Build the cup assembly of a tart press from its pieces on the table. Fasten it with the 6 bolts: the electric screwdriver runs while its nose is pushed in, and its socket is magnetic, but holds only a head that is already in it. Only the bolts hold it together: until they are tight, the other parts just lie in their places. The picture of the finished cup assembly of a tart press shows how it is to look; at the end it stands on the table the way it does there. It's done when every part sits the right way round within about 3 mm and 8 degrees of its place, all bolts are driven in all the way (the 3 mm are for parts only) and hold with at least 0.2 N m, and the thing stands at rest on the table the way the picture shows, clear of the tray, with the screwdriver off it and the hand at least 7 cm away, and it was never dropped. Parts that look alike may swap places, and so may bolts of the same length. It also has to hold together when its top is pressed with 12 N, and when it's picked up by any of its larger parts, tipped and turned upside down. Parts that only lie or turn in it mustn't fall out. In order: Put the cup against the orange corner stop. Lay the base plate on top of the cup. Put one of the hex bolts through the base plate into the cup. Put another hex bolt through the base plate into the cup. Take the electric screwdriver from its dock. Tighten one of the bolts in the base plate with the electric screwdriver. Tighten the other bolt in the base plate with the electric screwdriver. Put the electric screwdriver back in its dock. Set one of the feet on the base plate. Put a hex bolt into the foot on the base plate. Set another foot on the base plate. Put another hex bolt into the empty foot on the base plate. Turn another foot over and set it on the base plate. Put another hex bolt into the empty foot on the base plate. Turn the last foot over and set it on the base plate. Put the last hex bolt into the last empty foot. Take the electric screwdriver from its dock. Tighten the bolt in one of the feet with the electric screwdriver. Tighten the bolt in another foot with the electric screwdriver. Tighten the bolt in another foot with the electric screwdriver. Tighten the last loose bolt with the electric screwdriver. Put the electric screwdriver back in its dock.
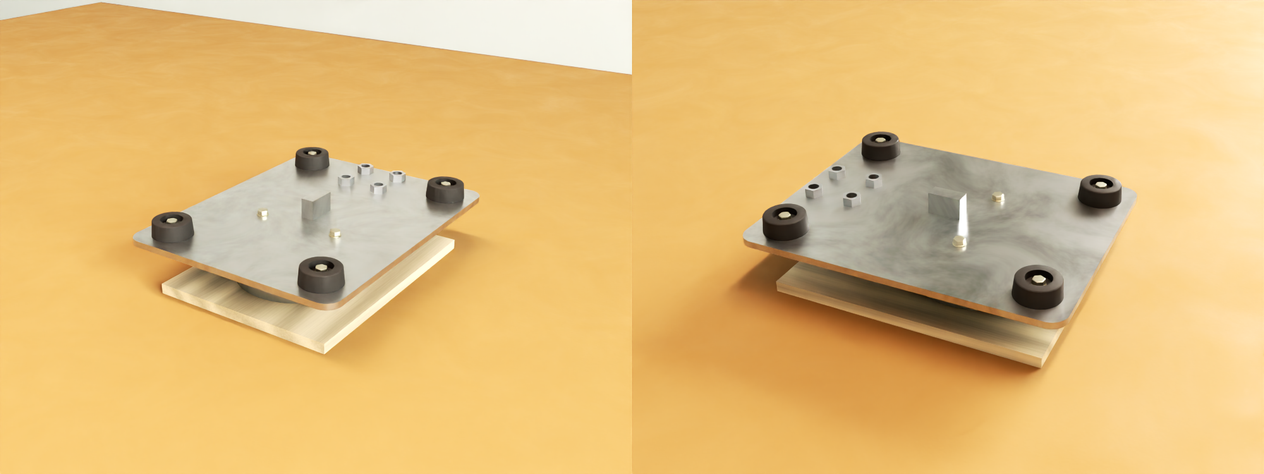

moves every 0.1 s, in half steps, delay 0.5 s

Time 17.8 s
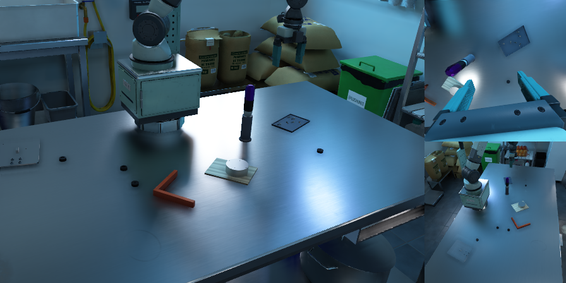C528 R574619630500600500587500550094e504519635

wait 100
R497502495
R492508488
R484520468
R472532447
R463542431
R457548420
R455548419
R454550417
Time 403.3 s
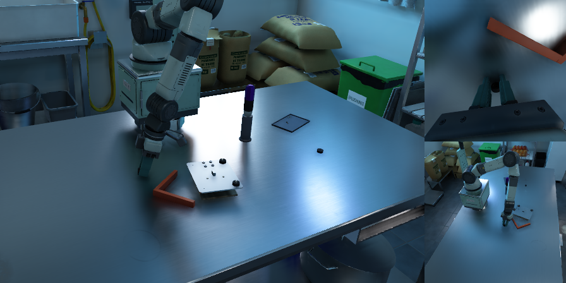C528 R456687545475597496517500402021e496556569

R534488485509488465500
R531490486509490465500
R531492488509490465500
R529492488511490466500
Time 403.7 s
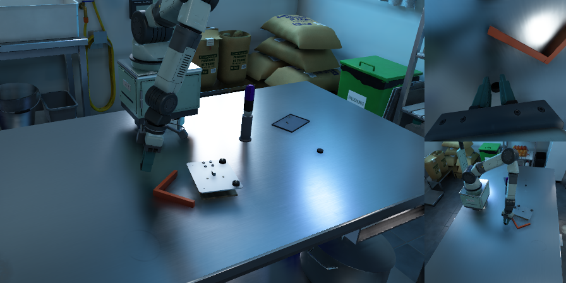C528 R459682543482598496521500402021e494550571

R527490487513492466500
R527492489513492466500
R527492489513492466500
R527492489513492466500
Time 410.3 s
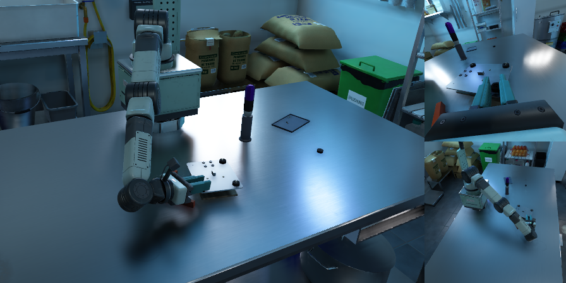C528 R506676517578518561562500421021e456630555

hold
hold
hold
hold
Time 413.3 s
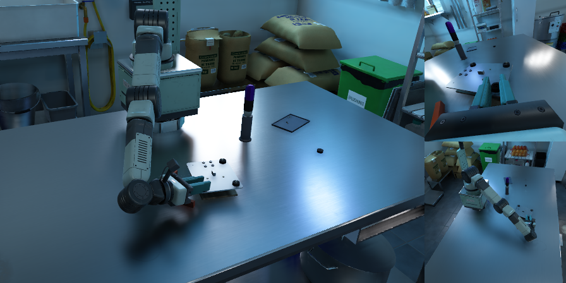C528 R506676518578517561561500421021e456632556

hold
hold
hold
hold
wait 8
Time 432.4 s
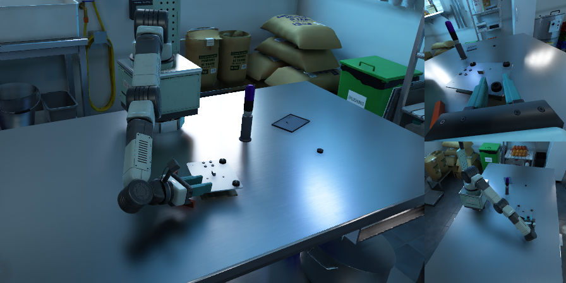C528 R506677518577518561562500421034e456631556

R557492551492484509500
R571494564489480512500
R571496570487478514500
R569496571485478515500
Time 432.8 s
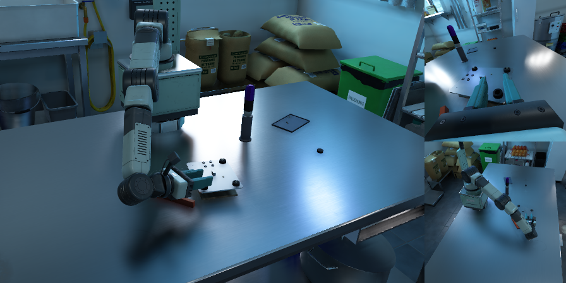C528 R506671518577518561562500422034e456615550

R569498573483478515500
R564500575481480514500
R565500579481480514500
R565500581479478514494
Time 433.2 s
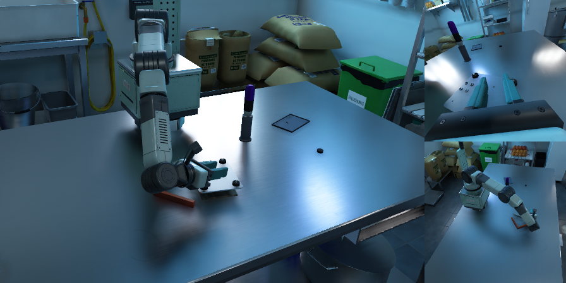C528 R518669529569526568570500429034e465600549

R559502578477480514500
R559502580477480512500e575444554
R558502584475480511500
R554504583475480511500
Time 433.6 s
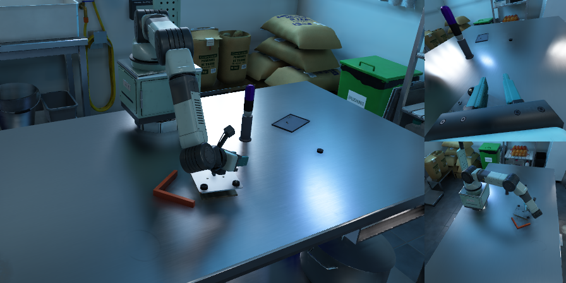C528 R533669545553542574581500441034e480585553

R554504583475480511500
R550504582473482511500
R552506586472480508500
R550508586474480507503
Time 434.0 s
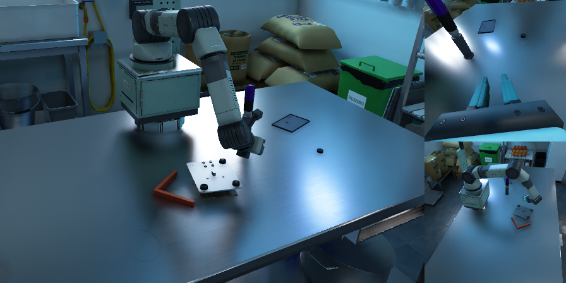C528 R547669563537559572589500455028e497571563

R547508587474480507500
R543508587473482505500
R543510589473482503494
R543510591473480503500
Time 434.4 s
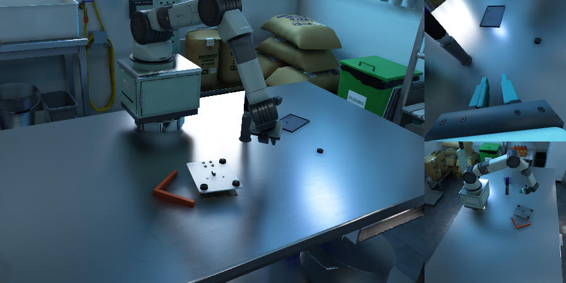C528 R559670581521574563595500469028e511561577

R541510590475480503500
R538512592475480501500
R534512591476482499500
R532512594476482499500
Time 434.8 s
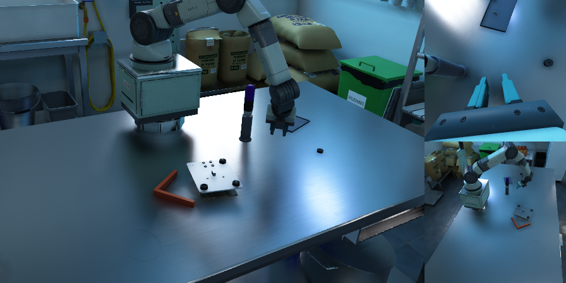C528 R570672600508587549599500483031e523556596

R530512592478480499500
R529514598478478497500
R527516597480480496500
R523518597482482496500
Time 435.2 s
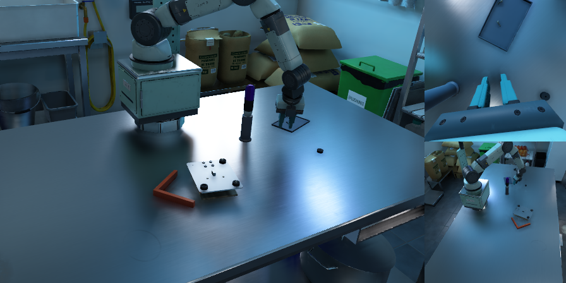C528 R579674620501595532600500498026e532554618

R521520596484480497500
R517518583486482497500
R513518566490486498500
R509518547495490497500
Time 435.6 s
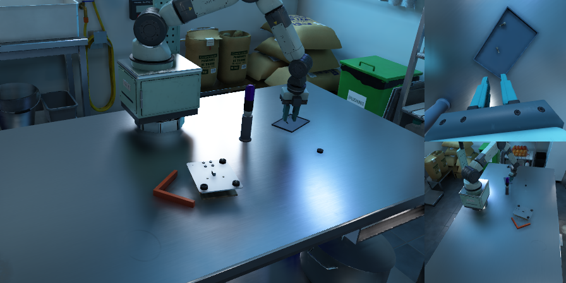C528 R586677641498599515599500514026e536556641

R506518522496496497500
R501516506
R500510500
hold
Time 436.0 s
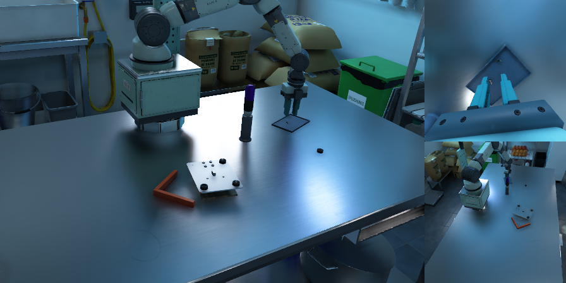C528 R591681661499600503596500528026e536563661

R500502500
hold
hold
hold
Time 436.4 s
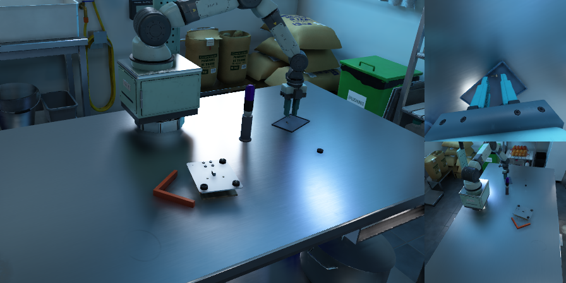C528 R592685668500600499595500532026e535567667

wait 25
R500500500500500500494
R500500498
R501502496
R503504496
R502506500
R500506500
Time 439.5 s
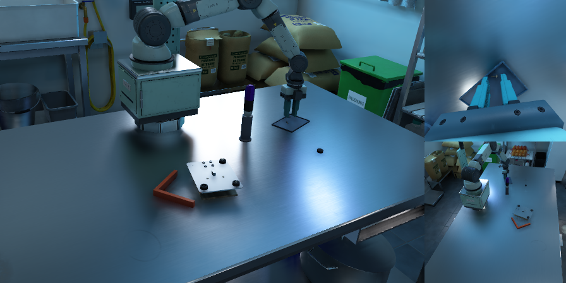C528 R592686667500600500595500532026e536568667

R500506500
R500506500
R502506500
R500500500
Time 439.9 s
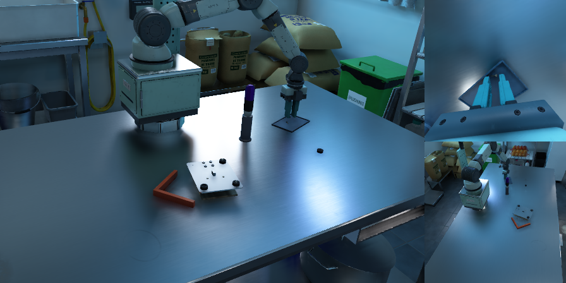C528 R592686667500600500595500532020e536568667

hold
hold
hold
hold
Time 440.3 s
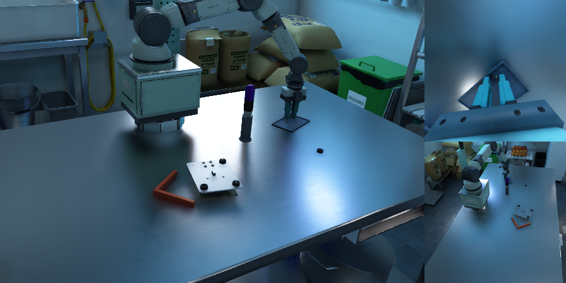C528 R592688667500600500595500532020e536569667

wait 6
R502500500
R502498500
R500496500
hold
R502500498
R502504498
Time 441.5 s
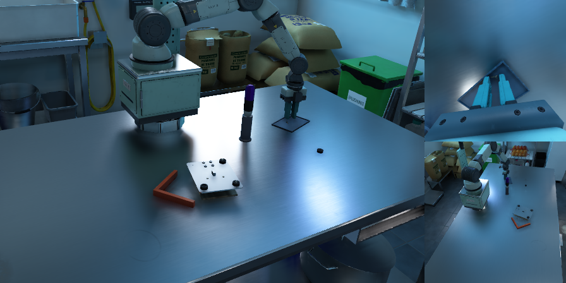C528 R592687667500600500595500532020e536569667

hold
R500504500
R500506500
R500500500
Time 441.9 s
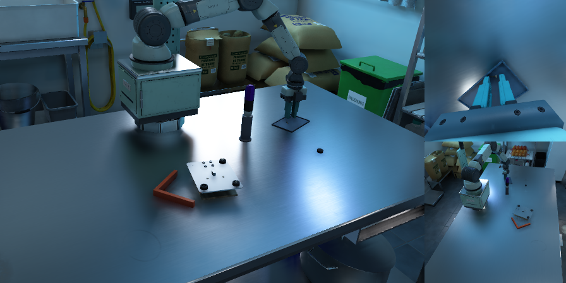C528 R592687667500600500595500532020e536569667

hold
hold
hold
hold
hold
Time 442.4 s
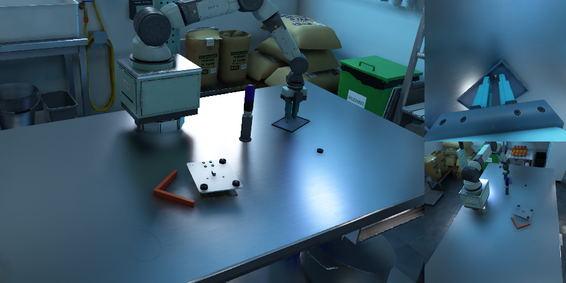C528 R593688667500600500595500532020e536570666

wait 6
R498498500
R498496500
R500500500
R502500500
hold
hold
hold
hold
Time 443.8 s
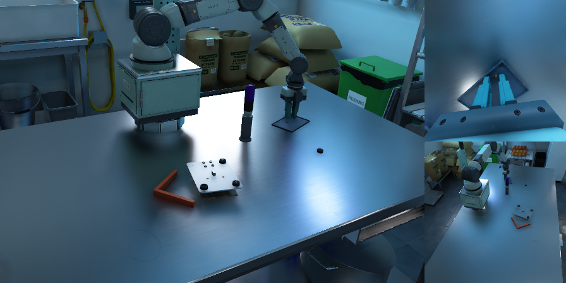C528 R592687667500600500595500532020e536569666

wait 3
R500498500
R500494500
R500490500
R500486500
R500484498500498500500
R504486493500492500500
R505486487500484500506
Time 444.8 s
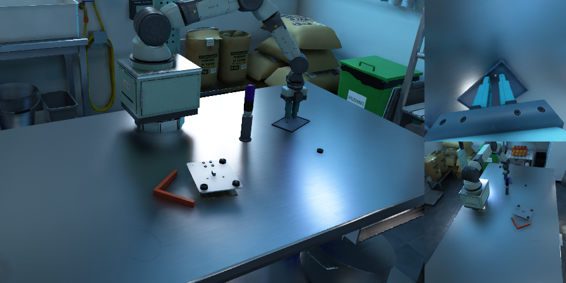C528 R593687667500600500595500532020e536569666

R508478479500476500500
R512474472500470500500
R514474472500468500500
R514472470500466500500
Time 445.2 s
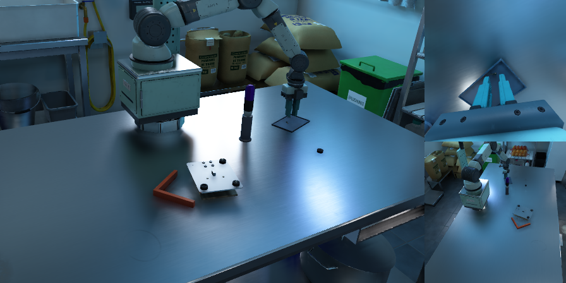C528 R593684667500600500595500532020e536567666

R514470470500464500500
R512472470500466500500
R512476474500472502500
R510482482500478502500
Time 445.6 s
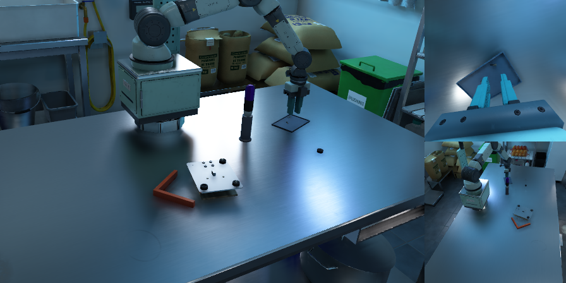C528 R594680662501600500588500548026e536564662

R507490487500486500500
R503494495500492500500
R500498498500498500500
hold
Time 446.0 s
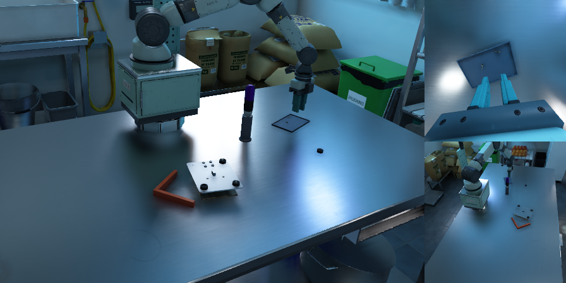C528 R597674656501600500572500569026e536561655

hold
hold
hold
hold
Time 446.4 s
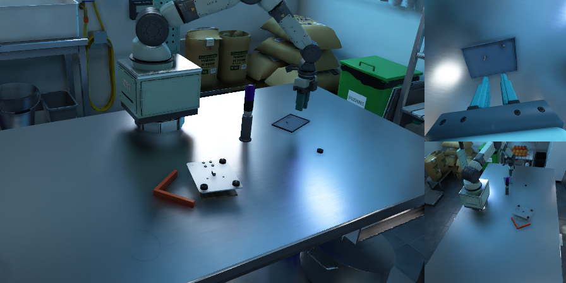C528 R599671653500600500563500577026e536560652

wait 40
R498504502500504500500
R491510504500512500500
R482516509500520500500
R473522511500528500500
R470528514500536500500
R467530513500538500500
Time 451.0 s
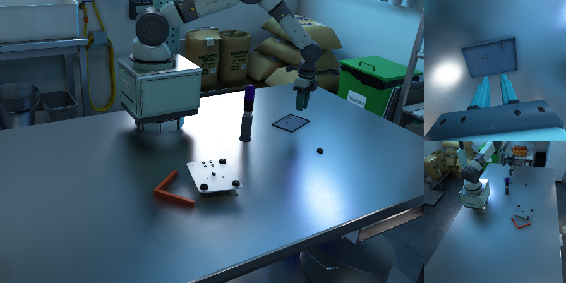C528 R599671653500600500564500577026e536560652

R465530513500538500500
R471528512500532500500
R478524510500526500500
R485522505500518500500
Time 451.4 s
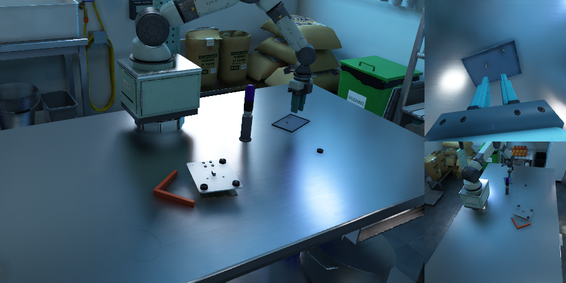C528 R594675655500600500576500564026e536559655

R493520503500508500500
R498514502
R500508502
R500506502
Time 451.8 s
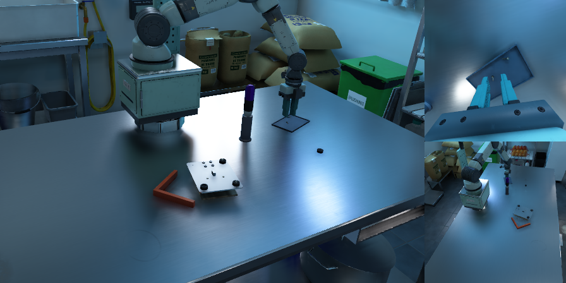C528 R588681658500600500591500542026e535560659

hold
R500500500
hold
hold
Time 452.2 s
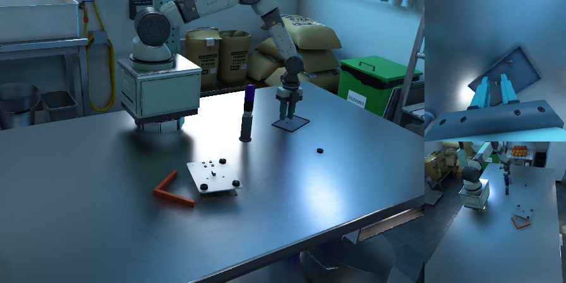C528 R586685658500600500593500537026e536562661

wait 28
R500500500500500500494
R500502500
R500504500500500500494
R500506500500498500495
R500506500
R500506500500500500500
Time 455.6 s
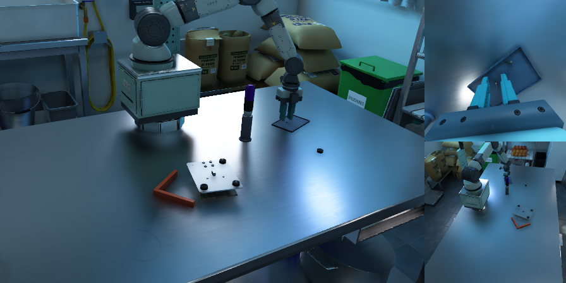C528 R586686658500600500593500537026e536563661

R500506500
R500506500
R500506500
R500506500
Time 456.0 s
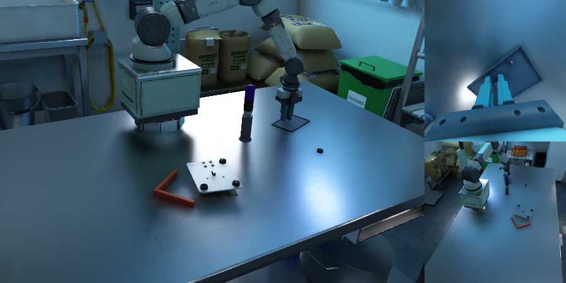C528 R586686658500600500593500537015e536563661

R500504500
R500504500
R500504500
R500500500
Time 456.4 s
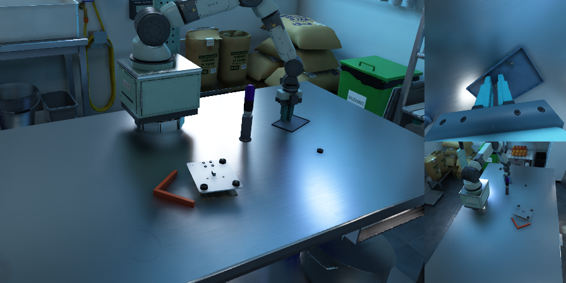C528 R586688658500600500593500538015e536564661

hold
hold
hold
hold
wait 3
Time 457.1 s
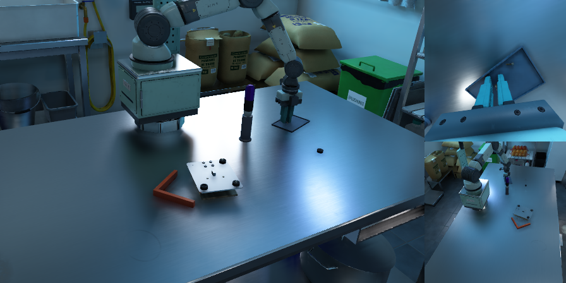C528 R586688658500600500593500537015e537565661

hold
hold
hold
hold
hold
hold
R500500500500500500485
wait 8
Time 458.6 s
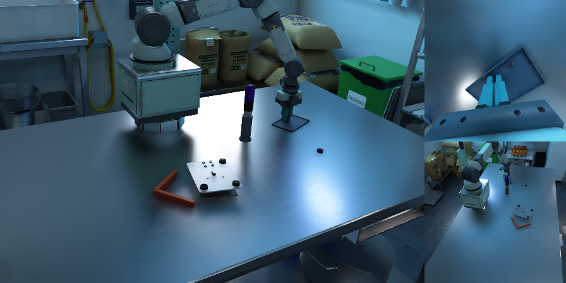C528 R586688658500600500593500537006e537565661

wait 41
R500494500
R500486500
R499474496
R498466491502502500500
R493472474504510501500
R487484452507516504500
R482490427511522504500
R476490411515526505500
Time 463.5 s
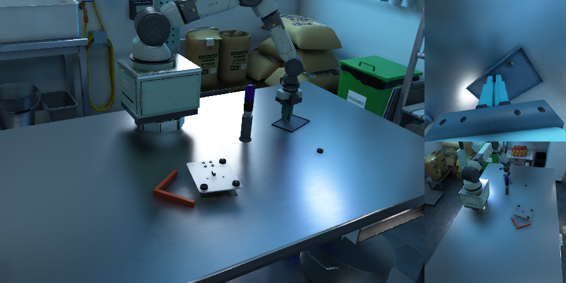C528 R586686658500600500593500537006e536564661

R473490404520530504500
R470490406522530504500
R467490403524528503500
R464490407524528501500
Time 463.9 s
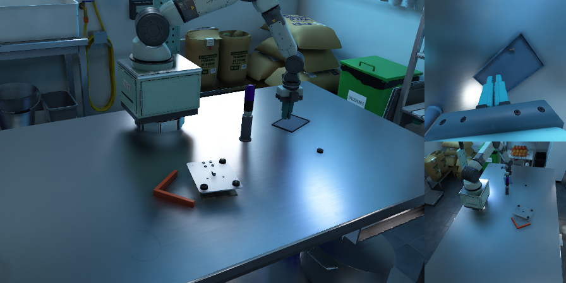C528 R584681650499600504596500529006e535558655

R465492411525528499500
R463492413527528499500
R460492416527528497500
R460492418526526495500
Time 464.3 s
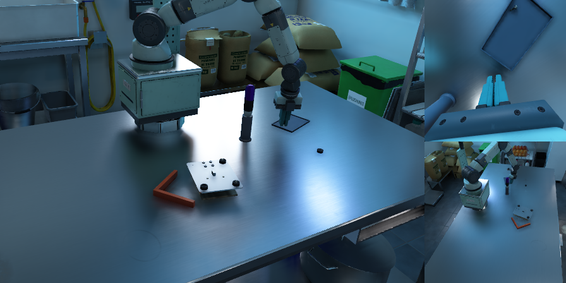C528 R578679630498598519600500508006e534554633

R461492422526524495500
R457490422528526494500
R455490421526526491500
R455492421524526491500
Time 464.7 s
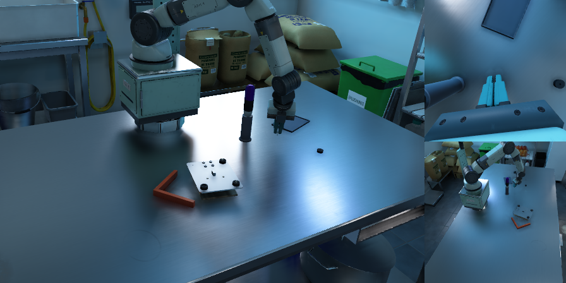C528 R569677610505593537599500486006e528553607

R455492423525526489500
R452492427525526487500
R450490428525524487500
R448490424523526486500
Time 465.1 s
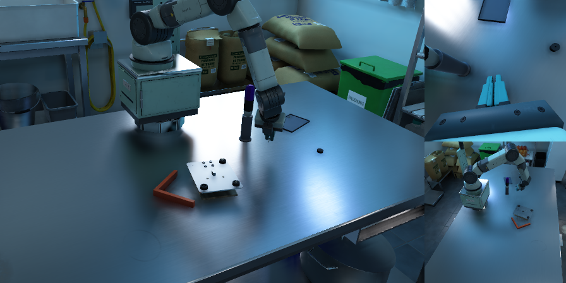C528 R560675593518583552594500467006e515556586

R448490426522526484500
R447490430522526484500
R446492434520526484500
R441492429518528481500
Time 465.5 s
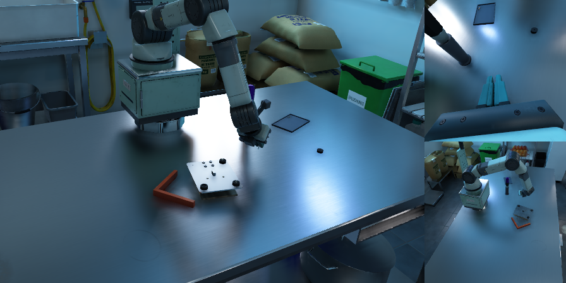C528 R550673576536570561586500449006e499561569

R440492433518528481500
R437492432518528481500e425538476
R436492434514528480500
R433492431512528482500
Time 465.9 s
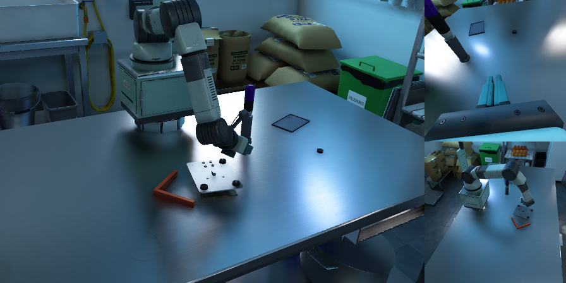C528 R538671560556554563574500433006e482568557

R430490432510530482500
R430490434510530482500
R435492441507528485500
R450496457504522491500
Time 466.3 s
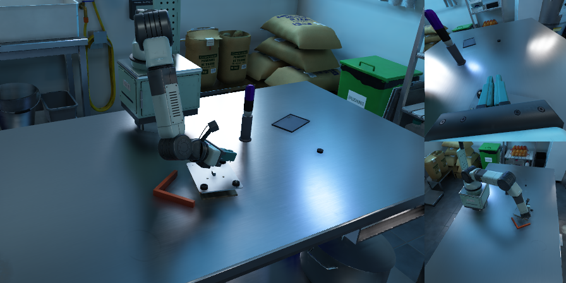C528 R524669545575537555559500419006e464576551

R471504474501512494500
R488510487501504496500
R497510495
R498508500
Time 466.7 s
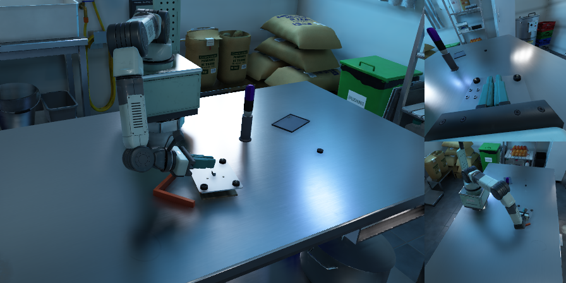C528 R508667531590522538539500408006e447583549

hold
R500502500
hold
hold
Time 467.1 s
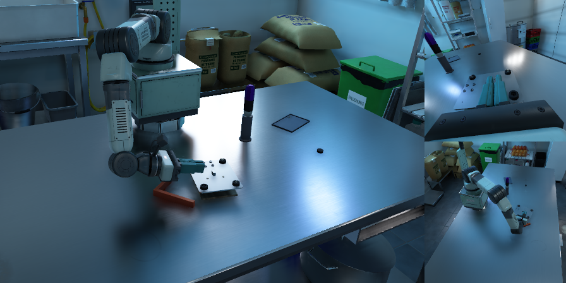C528 R503668526593517531532500405006e440588549

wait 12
R501500494
R504500489
R509502477
R514506464
R513510466500502500500
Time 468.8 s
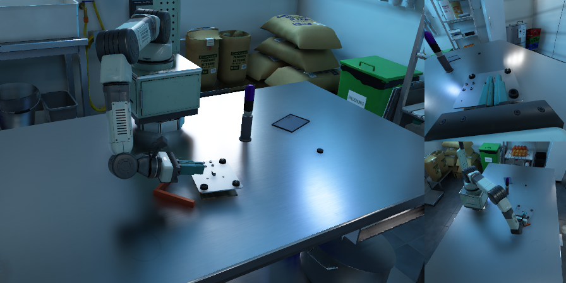C528 R503669526593518531532500405006e440589549

R509514475500502500500
R505512487
R501506496
R500504500
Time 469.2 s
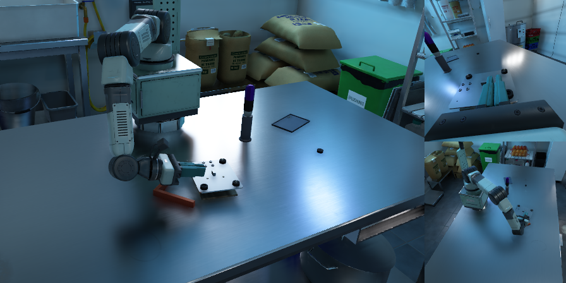C528 R504669522593518531532500405006e441590549

hold
R500500500
hold
hold
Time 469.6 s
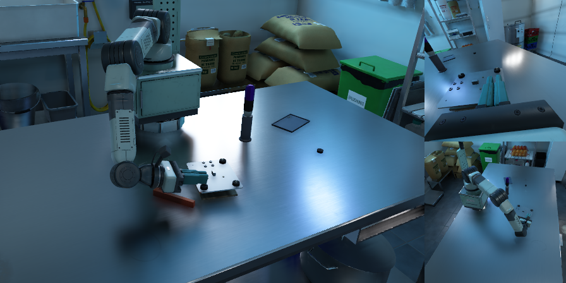C528 R506671517594518531531500405006e443596548

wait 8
R500504500
R500508500
R500508500
R500506500
R500504500
R500504500
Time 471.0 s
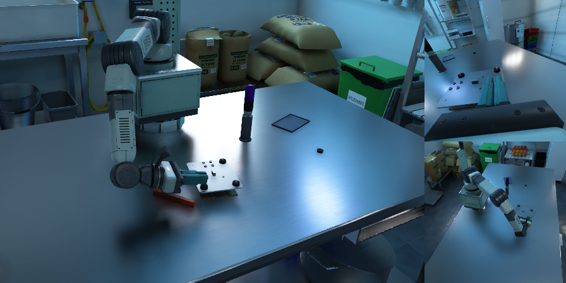C528 R506672517594518531531500405006e443597548

R500504500
R500504500
R500504500
hold
